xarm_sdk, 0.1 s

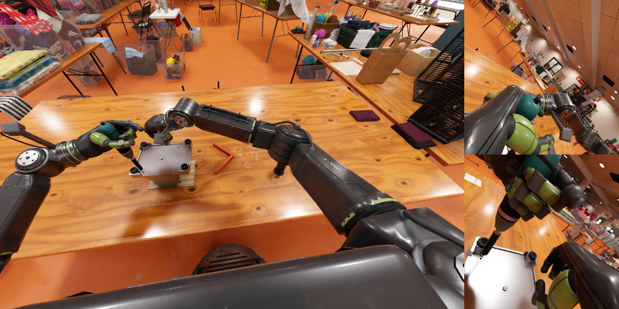R 535 210 179, 12 23 -97, 48 84 26, 4, tips 18 33 106, 18 61 108, 6 44 74, -10 41 66, -21 39 60. L 431 214 313, -26 -97 1, -97 26 -2, 21, tips 15 -22 124, 15 -71 125, 6 -44 74, -9 -37 71, -22 -33 68. Base. Head -8 52. Camera 98 -7 612, 61 -9 -79, -14 -99 0
right.set_servo_cartesian([534.9, 210.2, 178.9, 165.2, -0.3, 150.5])
right.set_gripper_position(39)
right.move_thumb(17.6, 33.1, 106.1)
right.move_index(17.9, 61.1, 108.0)
right.move_middle(6.5, 43.8, 74.2)
right.move_ring(-9.8, 40.7, 65.5)
right.move_little(-21.1, 38.8, 59.7)
left.set_servo_cartesian([431.0, 214.0, 313.3, -76.2, -88.6, 151.2])
left.set_gripper_position(184)
left.move_thumb(14.7, -21.8, 124.5)
left.move_index(14.9, -71.4, 125.2)
left.move_middle(5.8, -43.6, 74.3)
left.move_ring(-9.3, -36.7, 71.0)
left.move_little(-21.7, -33.1, 68.0)
base.move(0.0, 0.0, 0.0)
head.move(-7.8, 51.8)

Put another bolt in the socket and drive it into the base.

right.set_servo_cartesian([534.6, 209.8, 178.9, 165.2, -0.4, 150.6])
right.set_gripper_position(34)
right.move_thumb(17.5, 33.2, 106.1)
right.move_index(17.5, 61.0, 108.0)
right.move_middle(6.4, 43.9, 74.4)
right.move_ring(-9.8, 40.7, 65.6)
right.move_little(-20.9, 38.7, 59.7)
left.set_servo_cartesian([429.8, 210.9, 311.9, -93.1, -88.7, 168.1])
left.set_gripper_position(177)
left.move_thumb(14.8, -22.2, 124.7)
left.move_index(14.7, -71.4, 125.2)
left.move_middle(6.8, -43.6, 73.3)
left.move_ring(-9.6, -41.8, 60.1)
left.move_little(-21.7, -40.4, 51.2)
base.move(0.0, 0.1, 0.0)
